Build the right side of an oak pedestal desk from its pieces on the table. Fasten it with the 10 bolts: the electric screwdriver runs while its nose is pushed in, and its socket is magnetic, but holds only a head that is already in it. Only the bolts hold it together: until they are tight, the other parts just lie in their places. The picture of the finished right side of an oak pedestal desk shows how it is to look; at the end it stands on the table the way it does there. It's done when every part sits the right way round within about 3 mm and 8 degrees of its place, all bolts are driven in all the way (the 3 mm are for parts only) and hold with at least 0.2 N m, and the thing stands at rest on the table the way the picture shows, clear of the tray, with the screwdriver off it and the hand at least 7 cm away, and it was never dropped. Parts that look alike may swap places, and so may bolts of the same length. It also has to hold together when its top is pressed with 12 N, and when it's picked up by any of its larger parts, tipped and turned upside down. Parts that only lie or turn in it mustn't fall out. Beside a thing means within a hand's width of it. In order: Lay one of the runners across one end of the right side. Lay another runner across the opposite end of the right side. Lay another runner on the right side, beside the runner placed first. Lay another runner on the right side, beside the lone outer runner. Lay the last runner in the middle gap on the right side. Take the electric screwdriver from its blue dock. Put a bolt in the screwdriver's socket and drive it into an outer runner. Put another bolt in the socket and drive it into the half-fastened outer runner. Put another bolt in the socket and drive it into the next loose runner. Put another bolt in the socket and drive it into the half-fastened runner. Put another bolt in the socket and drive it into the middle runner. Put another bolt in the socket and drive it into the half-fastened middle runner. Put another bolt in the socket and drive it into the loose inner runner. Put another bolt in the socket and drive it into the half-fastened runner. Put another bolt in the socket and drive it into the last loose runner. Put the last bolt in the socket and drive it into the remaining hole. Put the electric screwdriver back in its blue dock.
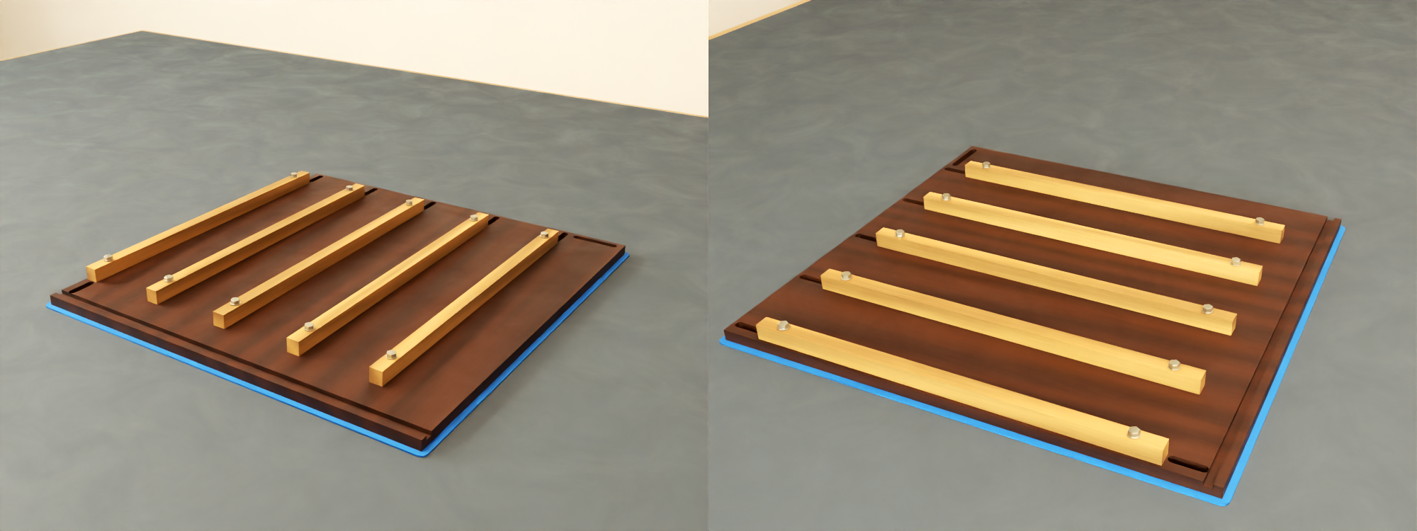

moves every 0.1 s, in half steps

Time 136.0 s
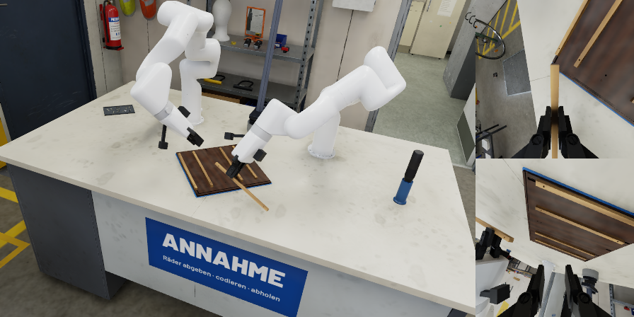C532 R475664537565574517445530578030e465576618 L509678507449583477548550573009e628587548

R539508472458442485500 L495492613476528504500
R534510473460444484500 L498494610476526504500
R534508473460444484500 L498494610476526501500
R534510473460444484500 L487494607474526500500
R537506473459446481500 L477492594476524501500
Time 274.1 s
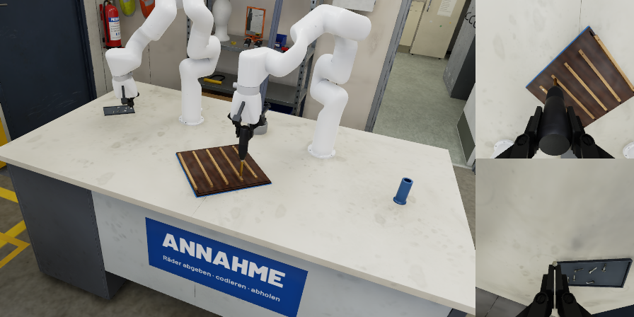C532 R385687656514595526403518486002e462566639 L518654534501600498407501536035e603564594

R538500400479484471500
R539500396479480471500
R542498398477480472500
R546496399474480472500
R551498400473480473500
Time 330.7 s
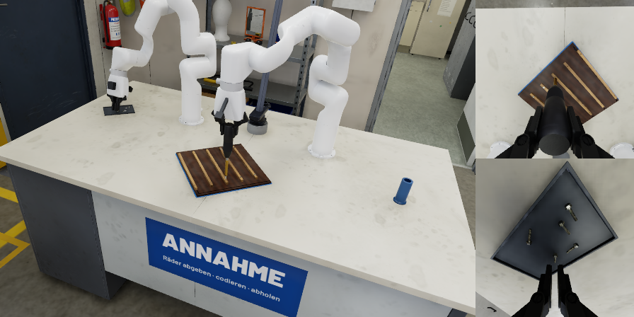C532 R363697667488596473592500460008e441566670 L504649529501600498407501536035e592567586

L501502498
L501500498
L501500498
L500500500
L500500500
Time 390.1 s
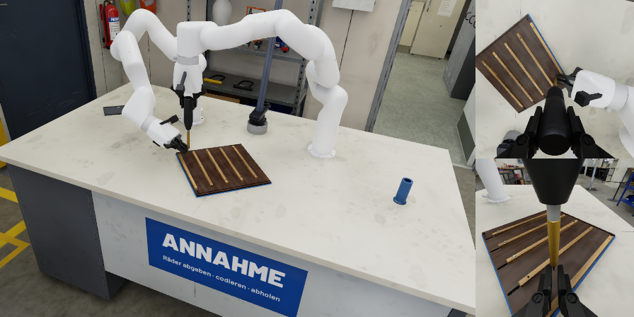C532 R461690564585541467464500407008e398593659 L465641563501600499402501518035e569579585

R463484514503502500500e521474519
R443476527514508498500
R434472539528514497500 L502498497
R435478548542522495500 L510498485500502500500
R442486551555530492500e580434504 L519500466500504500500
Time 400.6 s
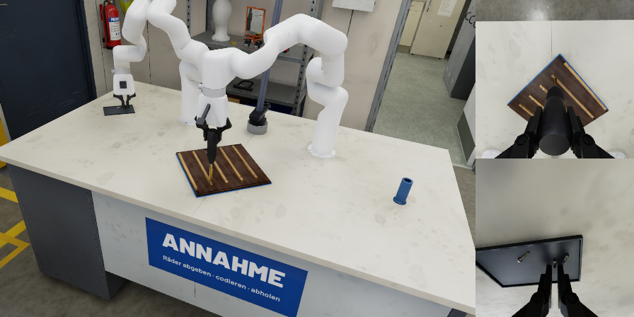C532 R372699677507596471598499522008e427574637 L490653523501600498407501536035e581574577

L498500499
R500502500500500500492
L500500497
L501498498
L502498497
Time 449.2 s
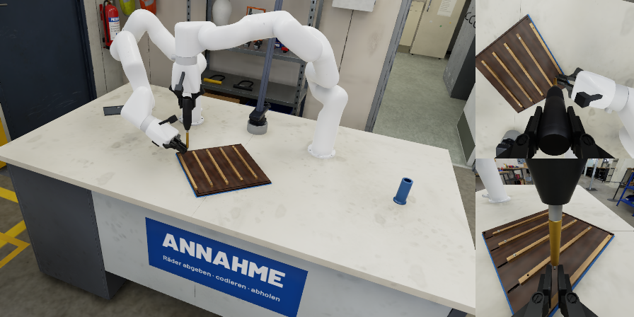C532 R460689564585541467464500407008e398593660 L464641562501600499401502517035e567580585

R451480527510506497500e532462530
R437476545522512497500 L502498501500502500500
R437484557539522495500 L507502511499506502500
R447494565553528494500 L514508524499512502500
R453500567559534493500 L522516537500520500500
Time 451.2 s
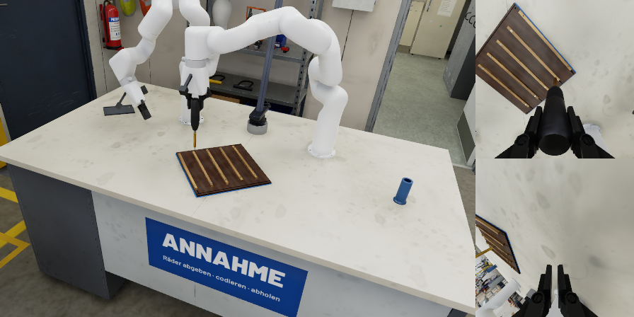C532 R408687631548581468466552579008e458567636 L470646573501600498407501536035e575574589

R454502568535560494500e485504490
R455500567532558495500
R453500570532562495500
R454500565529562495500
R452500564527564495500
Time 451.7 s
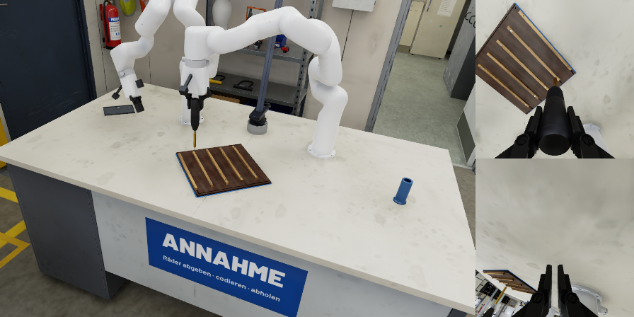C532 R396687649535588469520525595008e452568634 L470646573501600498407501536035e575574589

R452502564525564497500
R451500566524566496500
R452498564521566496500
R450496570518568496500e468500515
R455500567515566497500
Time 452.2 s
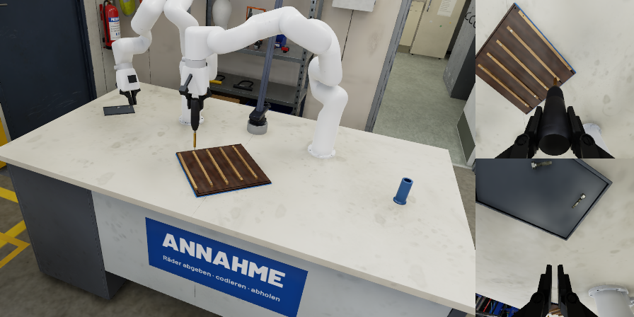C532 R384687667521593470572506569008e443568637 L470646573501600498407501536035e575574589

R455502567514566498500
R459506559512558497500
R470520548508544499500
R482538526504528501500
R493544509503514500500
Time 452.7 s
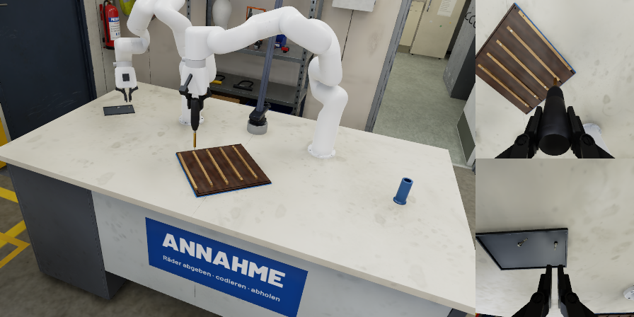C532 R375691680509595471596499528008e433570641 L470646573501600498407501536035e575574589

R496534502
R500520500
hold
hold
hold
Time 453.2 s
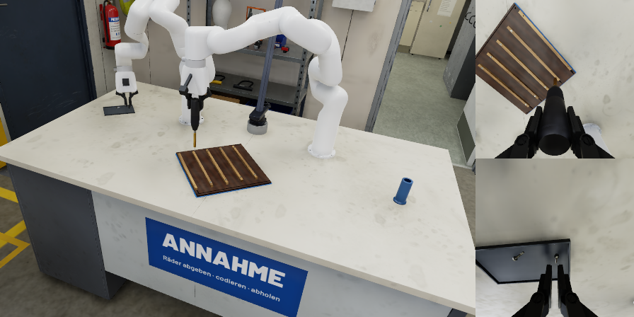C532 R375696681509596472596499527008e429572640 L470646573501600498407501536035e575574589

hold
hold
hold
hold
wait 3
L499500502
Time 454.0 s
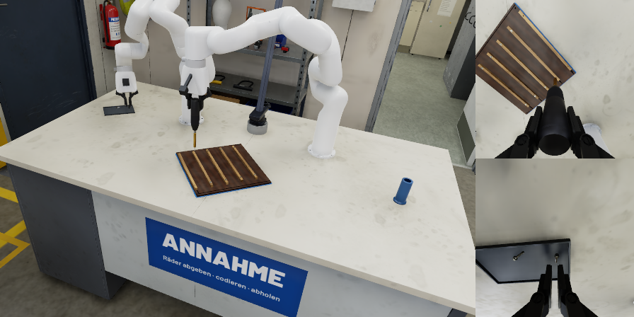C532 R375696681509596472596499527008e429572640 L470646573501600498407501536035e575574589

L498502503
L499504504
L499504504
L498504503
L499506502
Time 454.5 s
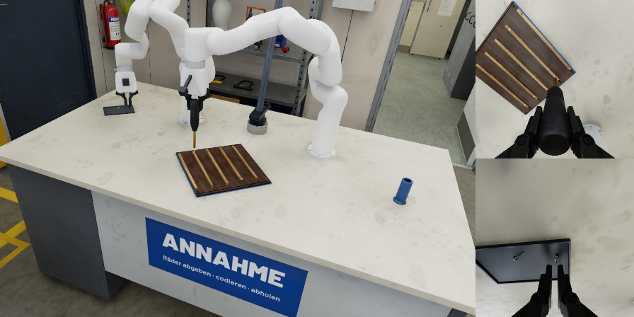C532 R375696681509596472596499527008e429572640 L470648574501600498407501536035e575574589

L500508500
L501506498
L498502499
L500502500
hold
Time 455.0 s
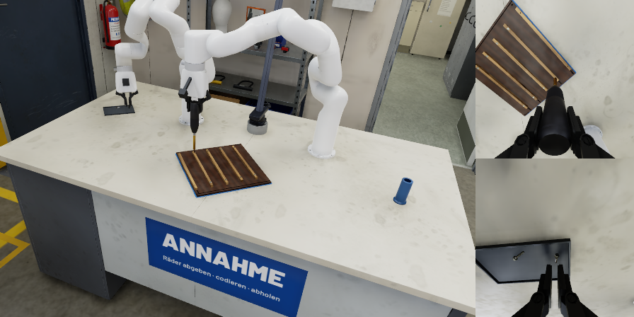C532 R375696681509596472596499527008e429572640 L470650574501600498407501536035e574574589

L502500501
L500500500
L500502500
hold
L500500500
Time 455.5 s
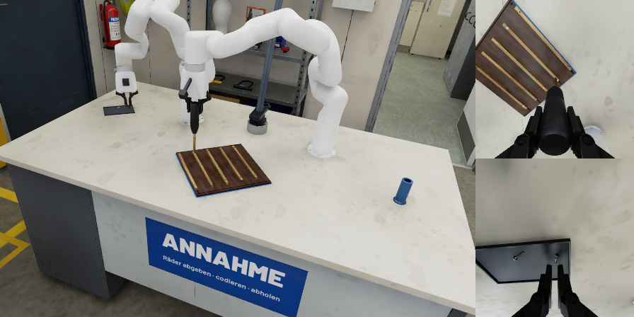C532 R375696681509596472596499527008e429572640 L470651574501600498407501536035e575574589

L500502500
L500504500
L500504500
L500504500
L500504500
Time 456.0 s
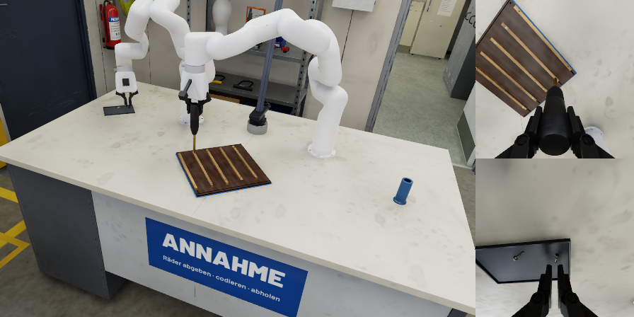C532 R375696681509596472596499527008e429572640 L470652574501600498407501536035e574574589

hold
L500500500
L501500498
L500502500
L501502498
L500504500
L500506500
hold
L500498500
hold
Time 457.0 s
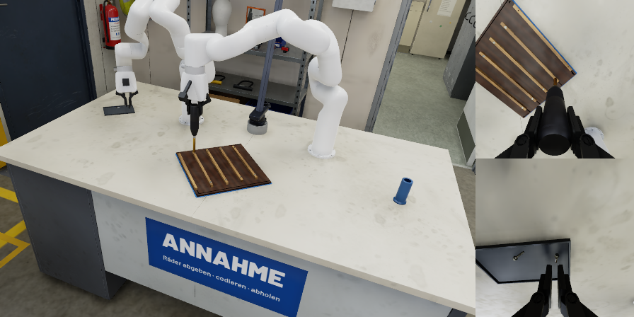C532 R375696681509596472596499527008e429572640 L470653574501600499407501536035e574574589

hold
hold
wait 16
R502506501500504500500 L502498501
R503512502500510500500
R506516502
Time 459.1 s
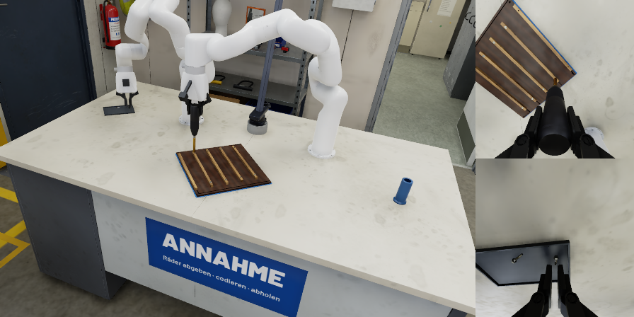C532 R375697681508596472597499524008e428572640 L470653574500600498407501536035e575574589

R503514500500504500500
R501508498 L499498502
R500502500500500500492 L497498500
L498498499
L501496496
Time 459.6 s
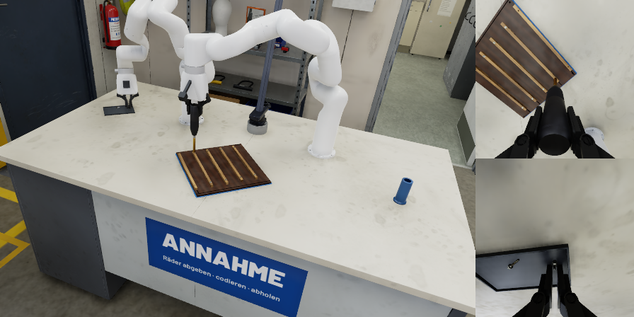C532 R375699681507596472598499522003e427573640 L470653574501600498407501536035e574575589

L502496497
hold
L502498501
L500500503
hold
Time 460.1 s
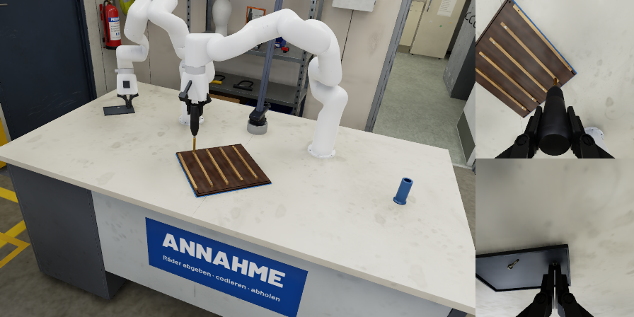C532 R375699681507596472598499522002e427573640 L470653574500600498407501536035e575574589

hold
hold
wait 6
R500494500 L500500500
R500478500 L502504501
R504460495500496500500 L504506501
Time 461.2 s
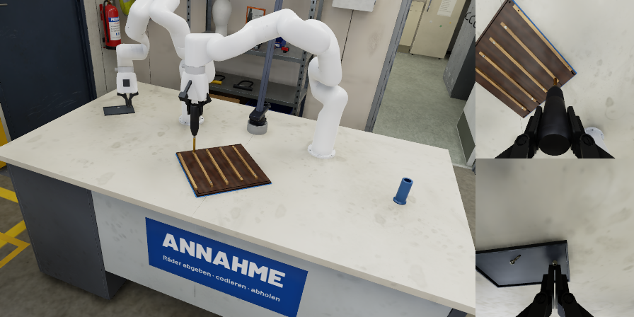C532 R375696681507596472598499522002e429572640 L470653574500600498407501536035e574574589

R510450485499484502500 L506510502
R519456469496466502500 L506512499
R530472452493448499500e543490490
R539484437489432501500 L503510500
R543492432486426502500
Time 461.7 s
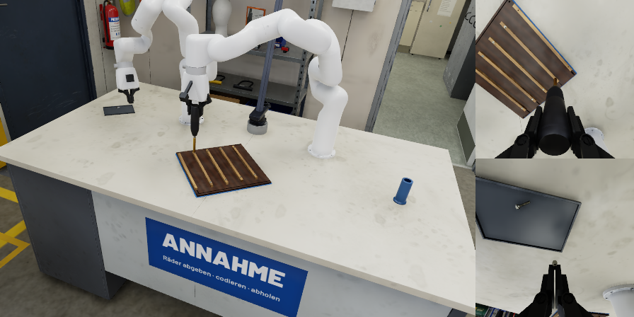C532 R381688671515595471583503555002e442567640 L470653574500600498407500536035e575574589

R546496435483428502500
R547498430480430502500 L503510500
R551498425478428503500
R550500427476430504500 L503510500
R547498430473432505500 L503510500
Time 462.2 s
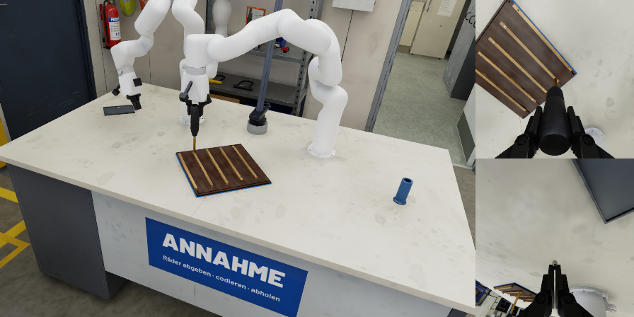C532 R395687651533590470526522594002e451568635 L470653574500600498407500536035e575574589

R549498431471434505500
R546496432469436504500 L503510500
R548498429466434504500
R547498427463436504500 L503510500
R551500428462436506500
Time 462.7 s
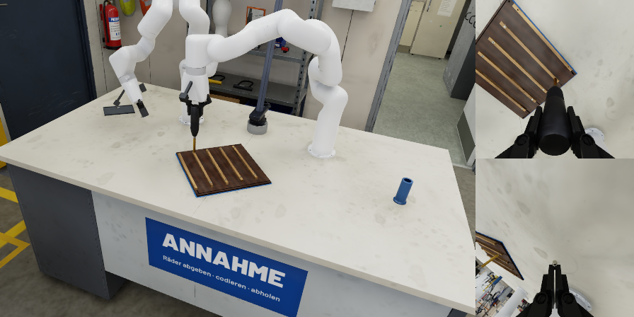C532 R408687632548582469468549581002e458567636 L470654574500600498407500536035e575574589

R550500430459440506500 L504510501
R548500429458442505500e497490533
R548500429458442505500 L503510500
R550498427454442507500
R550496427452446506500 L503512500
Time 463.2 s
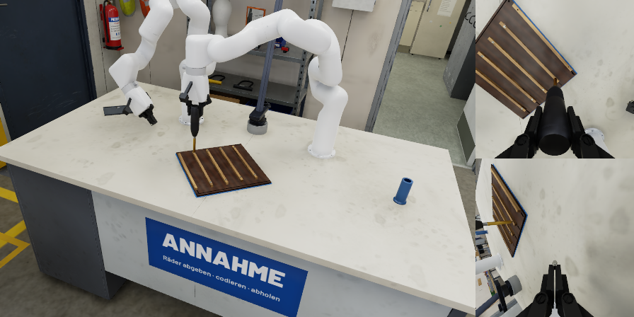C532 R421687613561573468433568529002e457565643 L470654574500600498407500536035e575574589

R545496429449448506500
R544498428448448508500
R544498431448450508500
R547498430447452506500e408512575
R544498431445456508500
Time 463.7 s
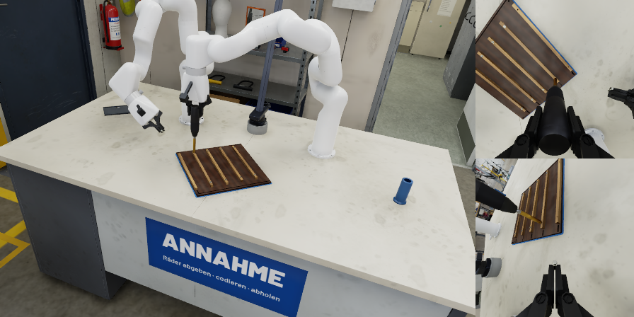C532 R433686594573560467432562461002e440565659 L470654574500600498407500536035e575574589

R544500431444458507500
R544498431441458507500
R547498430438460508500e404554519
R547496427438462508500 L502510501
R546500432444468507500
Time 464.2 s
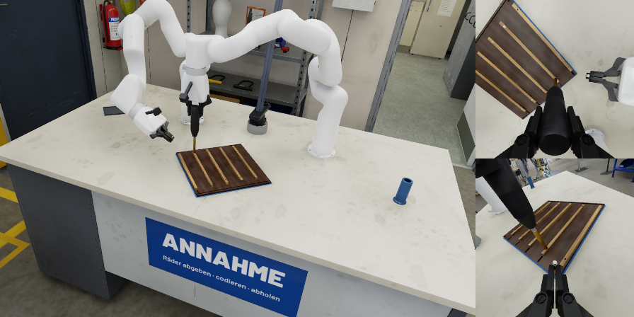C532 R446686575582546467453522415002e413579667 L470654574500600498407500536035e575574589

R545504439451474507500 L503510500
R551508451461480505500
R548514464478490503500
R544518476e478526473 L504510501
R535516484
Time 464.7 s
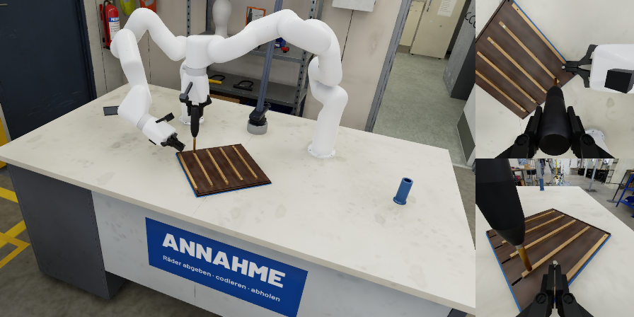C532 R458689564585540467464500407002e399592661 L470654574499600498407500536035e575574589

R526512490
R511506496
hold
L503510500
hold
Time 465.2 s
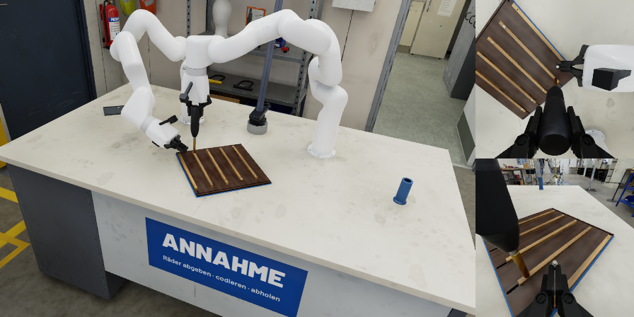C532 R460690563585541467464500407002e398594659 L470654574500600498407500536035e575574589

L503512500
hold
hold
hold
hold
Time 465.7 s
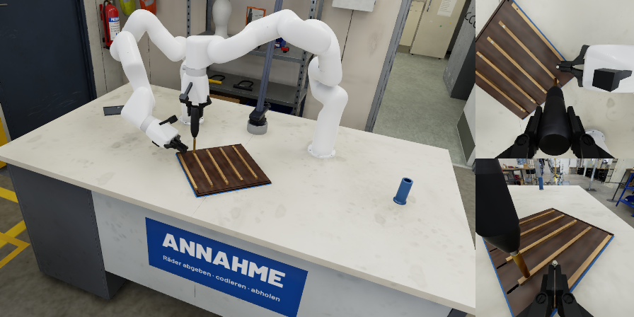C532 R460690563585541467464500407002e398594659 L470655574500600498407500536035e575574589

hold
hold
L504512501
hold
hold
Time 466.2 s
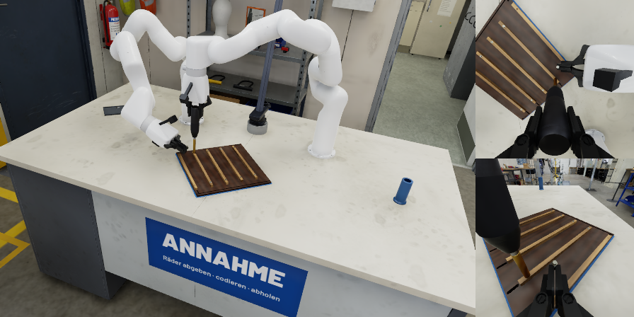C532 R460690563585541467464500407002e398594659 L470655574499600498407500536035e575574589

L503510500
hold
hold
hold
hold
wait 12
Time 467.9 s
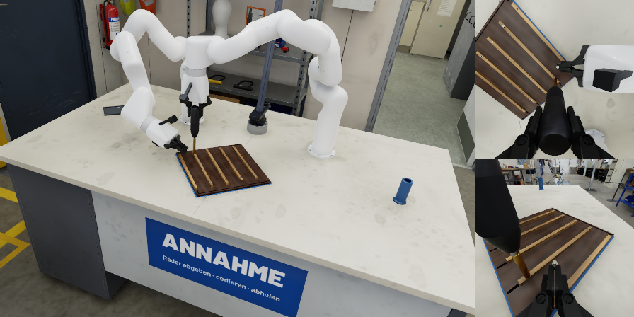C532 R460690563585541467464500407002e398594659 L470655574500600498407500536035e575574589

L503500500
L502484501
L503466502
L503444502
L499432502
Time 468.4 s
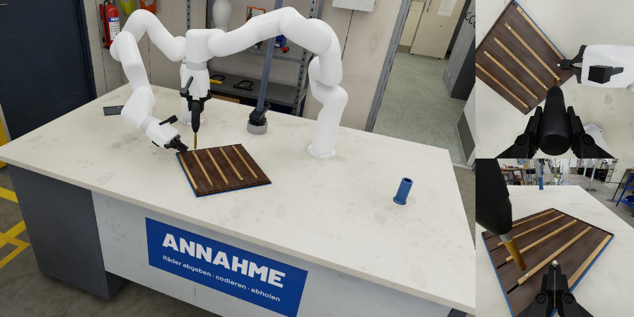C532 R460690563585541467464500407002e398594659 L471647574501600498407501536035e576573589

L499438502
L495444496500496500500
L493444489500492500500
L489456476500484500500
L482476461500474500500
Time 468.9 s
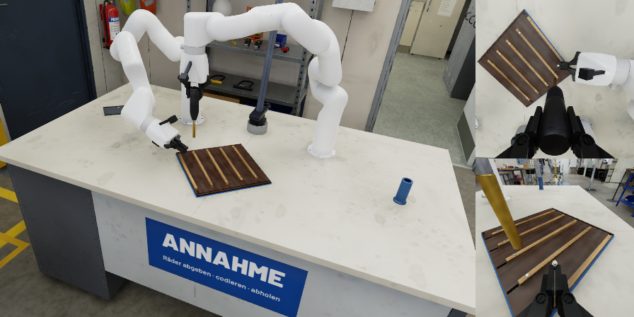C532 R460690563585541467464500407002e398594659 L469634571501600499404501528035e575574589

L480492454500468500500
L479494458500470500500
L482494471500476500500
L488496480500484500500
L491498488499492502500
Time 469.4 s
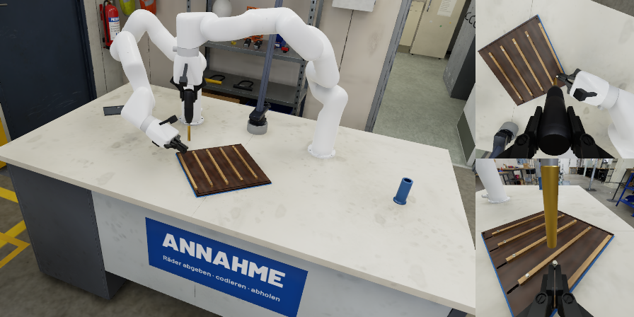C532 R460690563585541467464500407002e398594659 L465634563502600499400502507035e568579586

hold
hold
hold
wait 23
L500504500
L499514502
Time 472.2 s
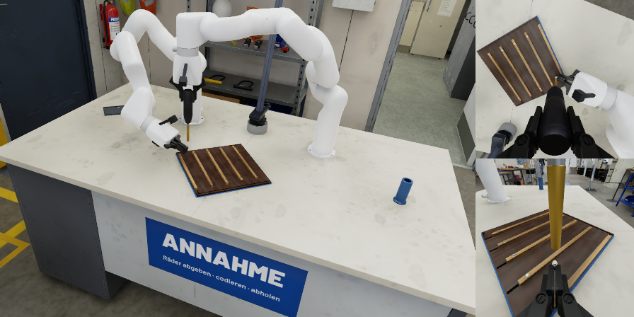C532 R460690563585541467464500407002e398594659 L465634562501600499400501506035e568580586

L498522503
L496522505
L496518505
L499514502
L498508499
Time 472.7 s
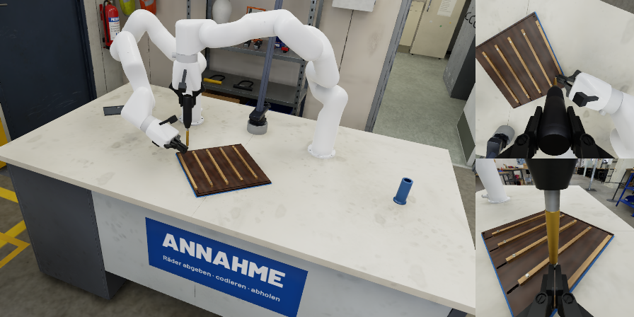C532 R460690563585541467464500407002e398594659 L464640563501600499400501506035e568580586

hold
L500502500500492500500
L502500501500480500500
L502500501500488500500
R500498500 L500498500500510500500
